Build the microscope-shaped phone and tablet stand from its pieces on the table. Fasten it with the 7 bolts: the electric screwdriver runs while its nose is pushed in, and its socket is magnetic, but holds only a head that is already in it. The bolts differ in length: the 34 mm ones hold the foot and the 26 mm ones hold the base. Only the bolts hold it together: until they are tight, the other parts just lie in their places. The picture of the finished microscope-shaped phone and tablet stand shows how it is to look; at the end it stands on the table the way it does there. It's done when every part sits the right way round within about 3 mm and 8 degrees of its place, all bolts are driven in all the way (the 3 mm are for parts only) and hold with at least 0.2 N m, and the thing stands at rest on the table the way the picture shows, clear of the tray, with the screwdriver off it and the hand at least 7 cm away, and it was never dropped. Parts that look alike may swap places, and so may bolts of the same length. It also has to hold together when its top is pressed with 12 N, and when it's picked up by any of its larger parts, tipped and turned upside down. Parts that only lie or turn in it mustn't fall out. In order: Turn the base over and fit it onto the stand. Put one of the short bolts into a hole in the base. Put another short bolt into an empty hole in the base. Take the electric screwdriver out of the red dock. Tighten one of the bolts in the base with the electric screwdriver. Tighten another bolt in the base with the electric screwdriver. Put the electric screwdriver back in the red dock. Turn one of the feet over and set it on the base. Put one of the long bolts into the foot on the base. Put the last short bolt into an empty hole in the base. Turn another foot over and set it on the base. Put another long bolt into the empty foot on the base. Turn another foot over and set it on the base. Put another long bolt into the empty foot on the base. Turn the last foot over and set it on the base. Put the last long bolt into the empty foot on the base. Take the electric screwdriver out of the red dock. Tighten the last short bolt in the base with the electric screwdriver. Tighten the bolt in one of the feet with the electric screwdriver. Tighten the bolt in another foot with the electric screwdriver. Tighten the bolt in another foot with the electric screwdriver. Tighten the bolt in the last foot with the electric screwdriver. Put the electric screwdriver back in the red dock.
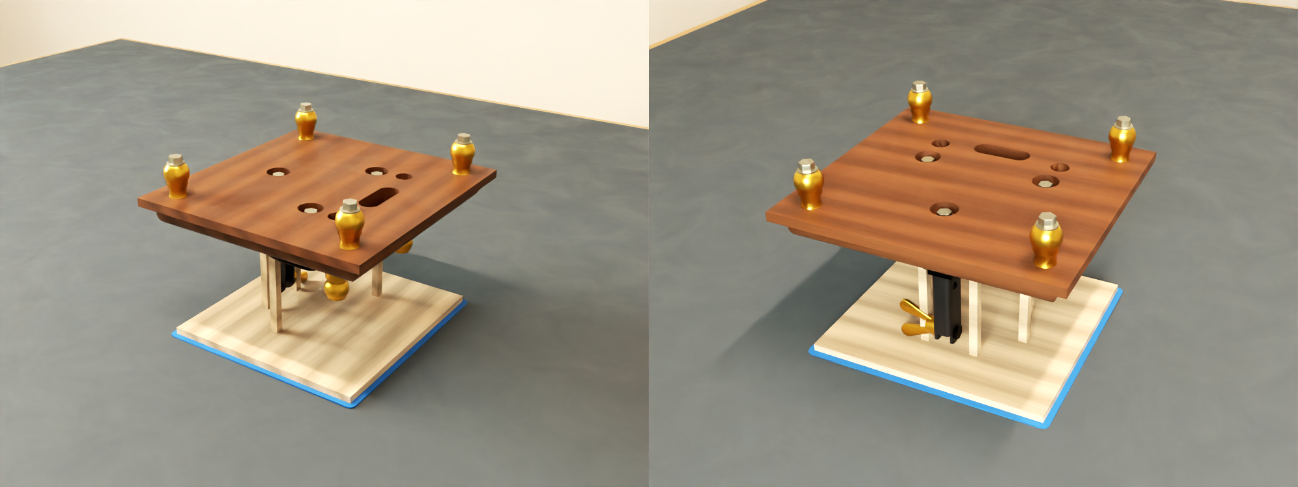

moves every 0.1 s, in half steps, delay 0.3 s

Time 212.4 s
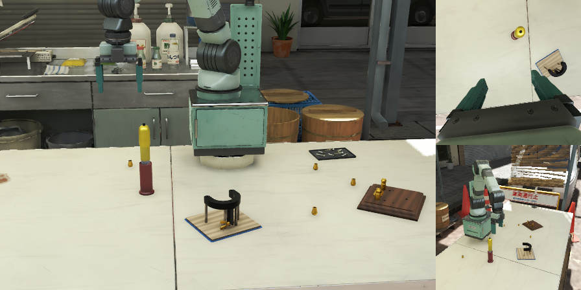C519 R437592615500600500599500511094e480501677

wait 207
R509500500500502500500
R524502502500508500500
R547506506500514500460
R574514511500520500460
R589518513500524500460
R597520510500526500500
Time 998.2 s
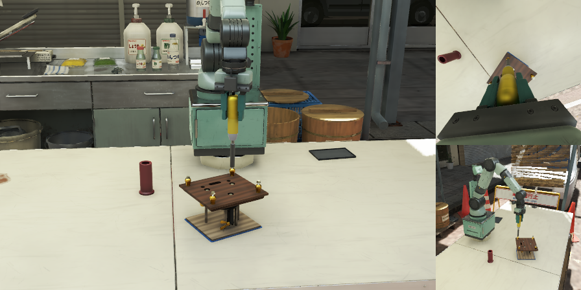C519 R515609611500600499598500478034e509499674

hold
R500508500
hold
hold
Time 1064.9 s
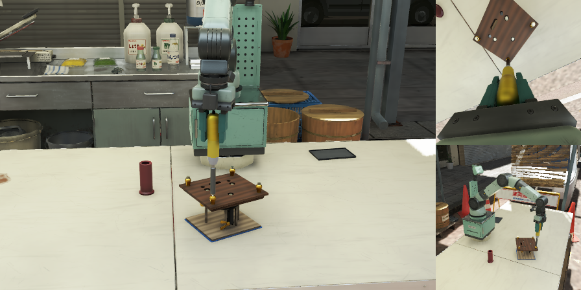C519 R502609564499600499598501478034e505523641

hold
hold
hold
hold
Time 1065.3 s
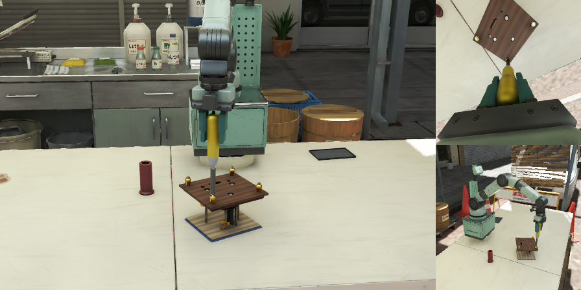C519 R502610564499600499598501478034e505523641

hold
hold
hold
hold
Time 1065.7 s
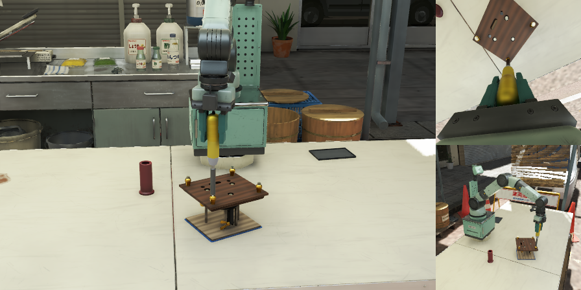C519 R502610564499600499598501478034e505524641

R500508500
R500510500
R500510500
R500510500
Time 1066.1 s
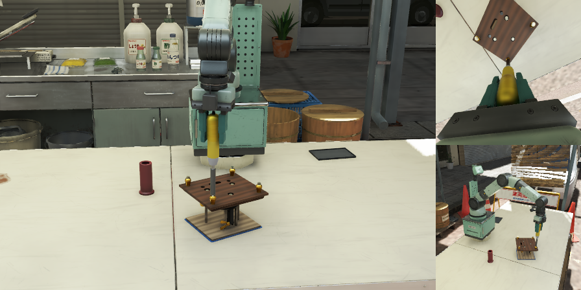C519 R502610564499600499598501478034e505524641

R500510500
R500510500
R500510500
R500512500
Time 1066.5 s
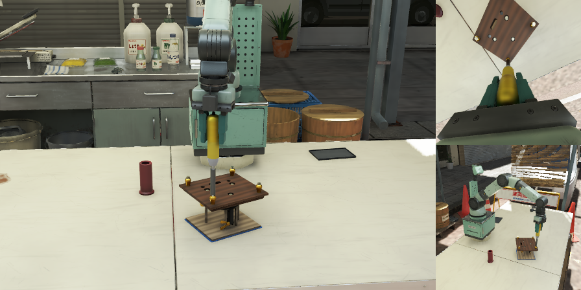C519 R502610564499600499598501478034e505524641

hold
hold
hold
R499510502
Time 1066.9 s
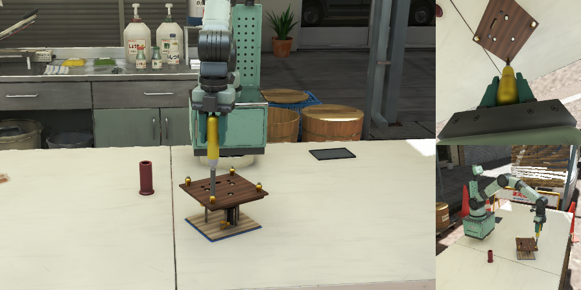C519 R502610564499600499598501478034e505524641

hold
R500512500
hold
hold
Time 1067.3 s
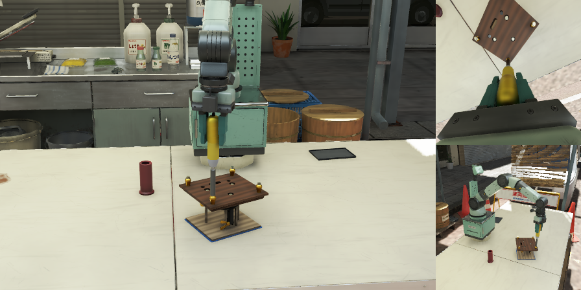C519 R502611564499600499598501478034e505524641

hold
hold
hold
R500512500
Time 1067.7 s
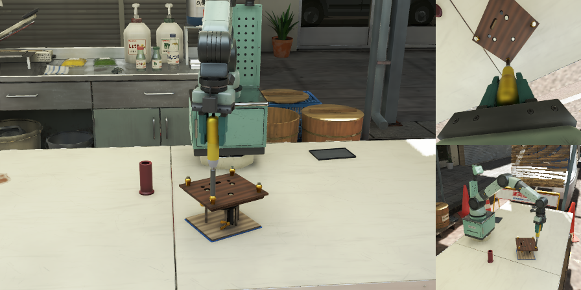C519 R502611564499600499598501478034e505524641

hold
hold
hold
hold
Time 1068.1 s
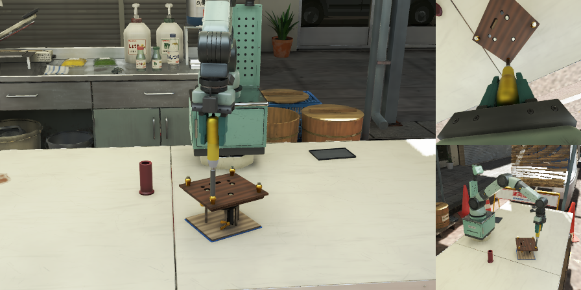C519 R502611564499600499598501479034e505524641

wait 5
R500510500498500499500
hold
hold
R502510501
hold
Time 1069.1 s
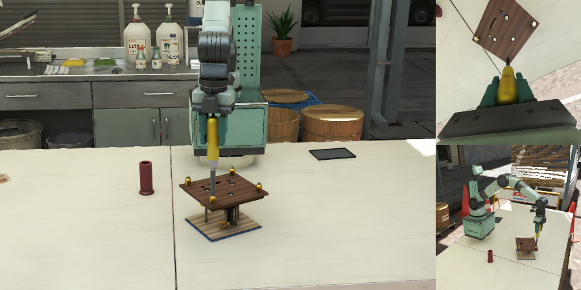C519 R502611564499600499598501478034e505524641

hold
R500506500
R500502500
R500498500
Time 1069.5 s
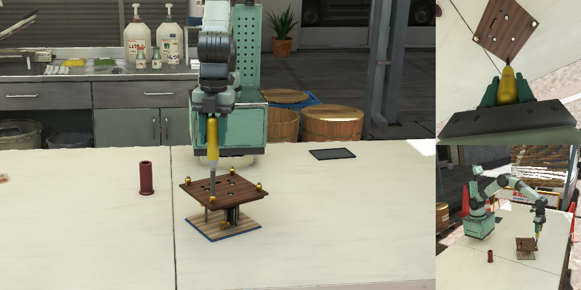C519 R502611564499600499598501478034e505524641

R502496501
R502496501
R502492501
R500488500
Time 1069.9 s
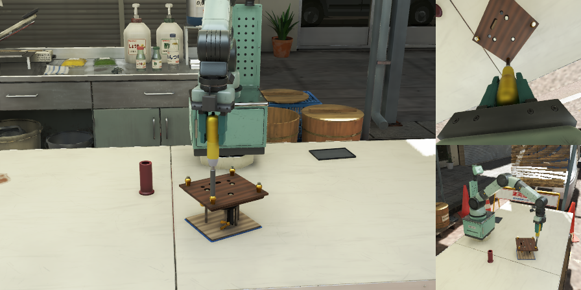C519 R502610564499600499598500478034e505523641

R500486500
hold
hold
hold
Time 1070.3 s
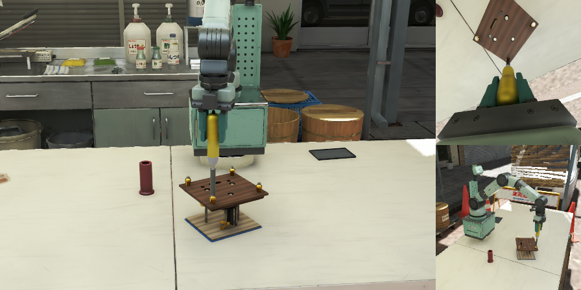C519 R502609564499600498598500478034e505523642

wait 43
R500494500
R498486503
R490476515500496500500
R476470530500492500500
R461470549500488500500
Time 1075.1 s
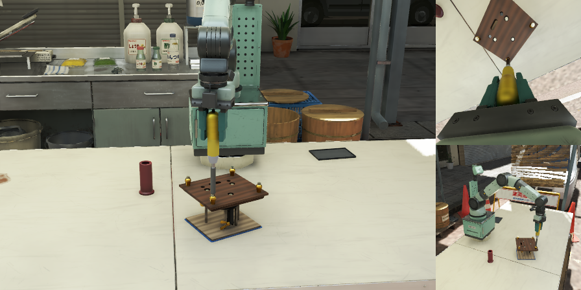C519 R502608564499600499598500478034e505523642

R450474569500484500500
R443480578502482501500
R443486578502484501500
R446494577500486500500
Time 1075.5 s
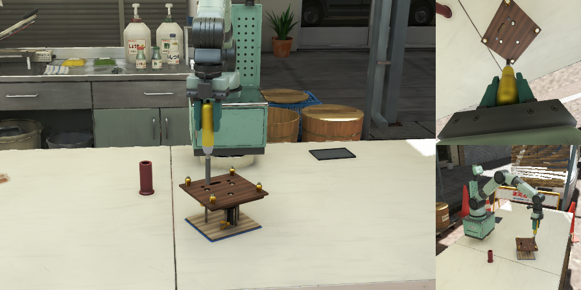C519 R498603570499600498599500483034e502517648

R443498583500486500500
R443502583502484501500
R439506585503484499500
R441508582501486498500
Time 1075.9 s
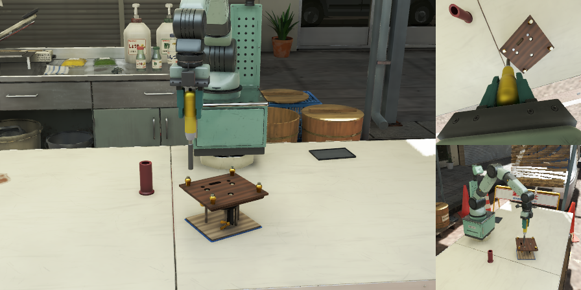C519 R485601587499600498600500495034e497507661

R441510582500486500500
R445512579502486501500
R444516584502486501500
R444518584500486500500
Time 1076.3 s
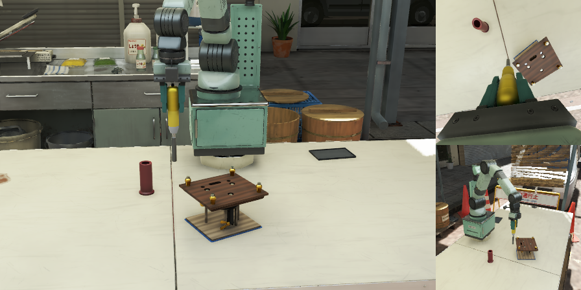C519 R473602604500600498600500506034e493501672

R446520577500486500500
R451520567502486501500
R455522564502486501500
R465520551500488500500
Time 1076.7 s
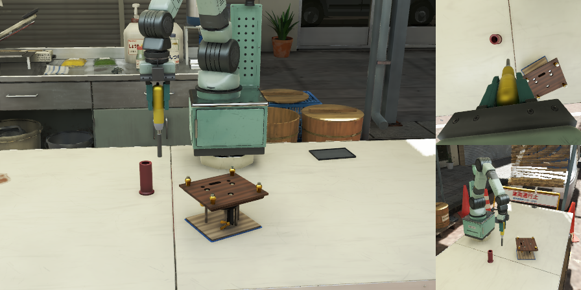C519 R461606622500600498599500517034e490498681

R475514537500492500500
R485508524500494500500
R491504511500496500500
R495502504
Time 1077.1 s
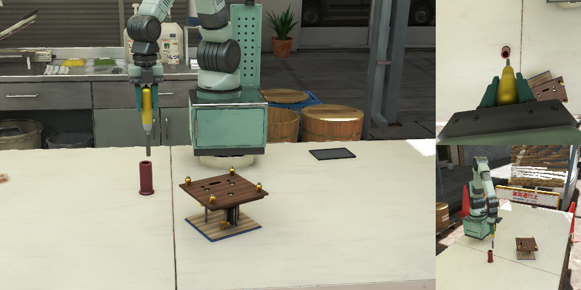C519 R451611635500600499596500527034e487497684

hold
hold
R500498500
hold
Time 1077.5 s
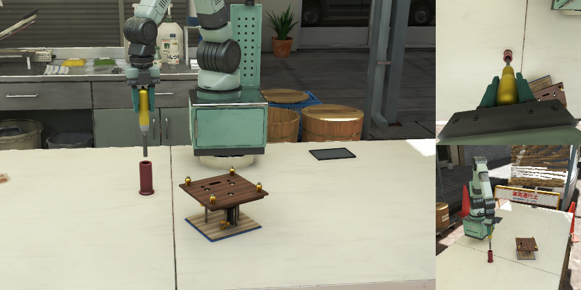C519 R449612638500600499596500530034e485497685

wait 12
R500500500
R500504500
R502510501
R501514503
R501516503
R500518500
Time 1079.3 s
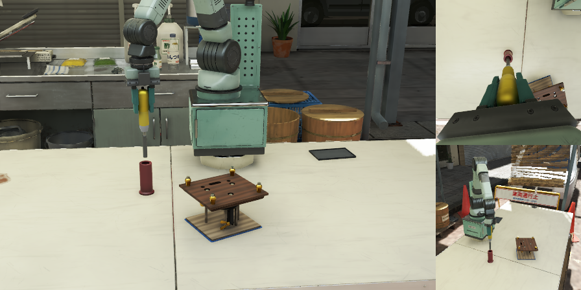C519 R449613638500600499596500529034e485497685

R500518500
R500520500
R500528500
R500538500
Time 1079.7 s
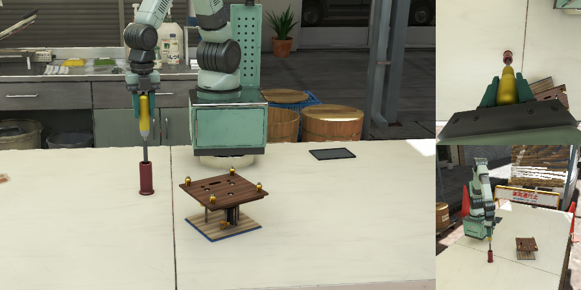C519 R449617638500600499596500529034e484498683

R499548502
R499554502
R498556499
R498554499
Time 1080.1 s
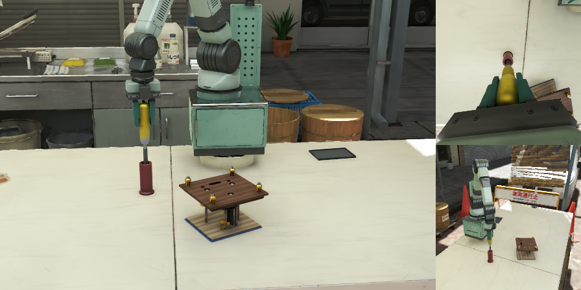C519 R449624638500600499596500529034e481500679

R500542500
R500528500
R500514500
hold
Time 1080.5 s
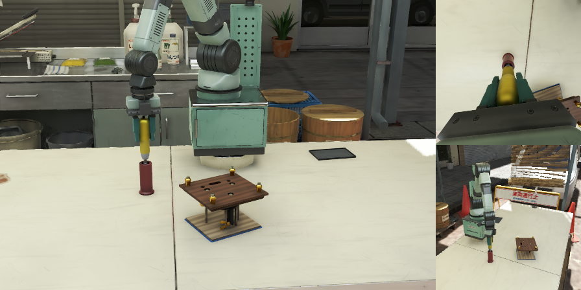C519 R449636638500600499596500529034e475506671

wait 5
R500500500
R501504498
R501506498
R500506500
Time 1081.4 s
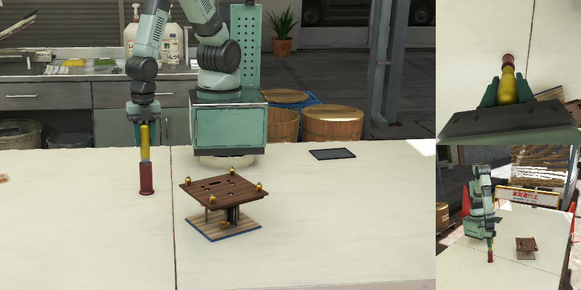C519 R449639638500600499596500529034e473508668

R497506501
R499506502
R500498500
hold
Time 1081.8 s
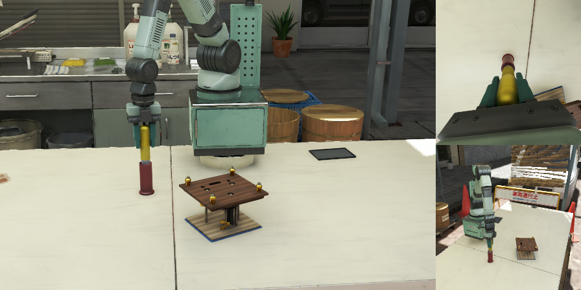C519 R449640638500600499596500529034e472509667

hold
hold
hold
hold
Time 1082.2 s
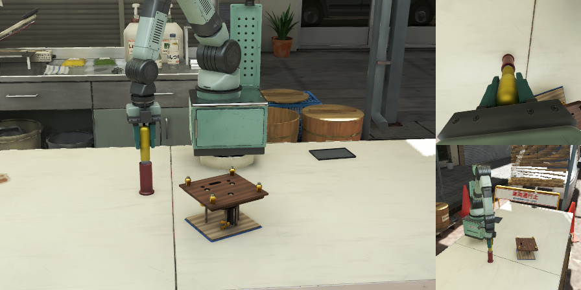C519 R449641638500600499596500529034e472509667

hold
hold
R500500500500500500522
hold
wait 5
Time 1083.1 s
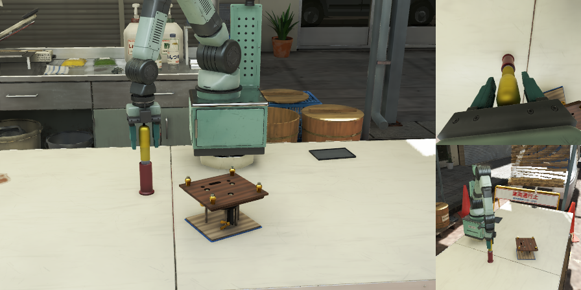C519 R449641638500600499596500529056e472509667

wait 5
R500492500
R499480502
R499460502
R499440502
R500432500
R500432500
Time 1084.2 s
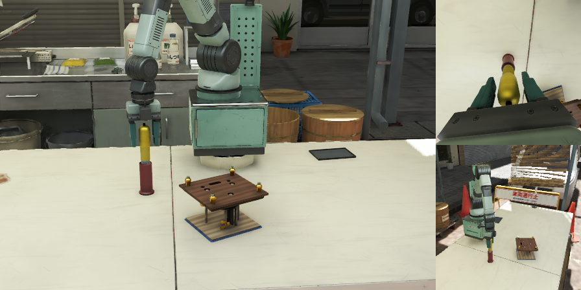C519 R449638638500600499596500529056e473508669

R500446500
R500460500
R502478501
hold
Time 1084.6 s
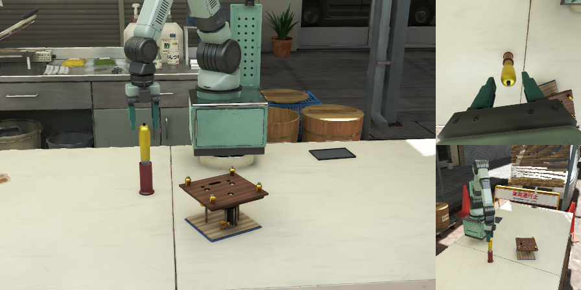C519 R449624639500600499596500529056e479501677

hold
hold
hold
hold
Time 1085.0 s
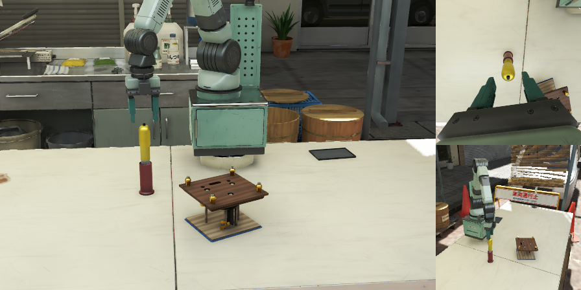C519 R449620639500600499596500529056e482499681

hold
hold
hold
hold
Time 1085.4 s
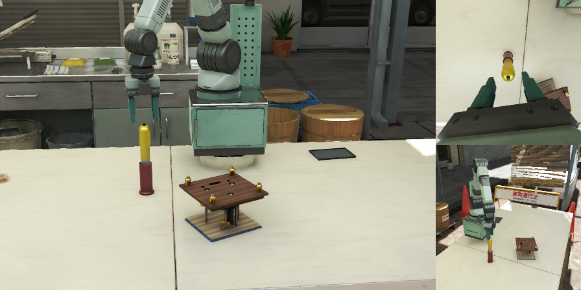C519 R449620639500600499596500529056e482499681

hold
hold
hold
hold
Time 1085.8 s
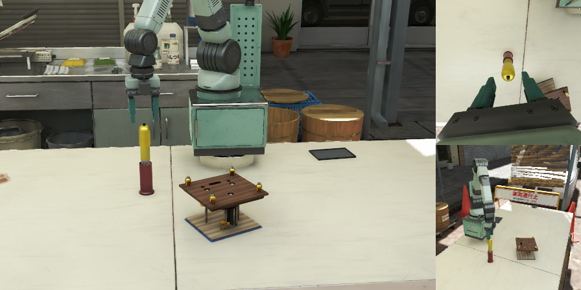C519 R449620639500600499596500529056e482499681

done
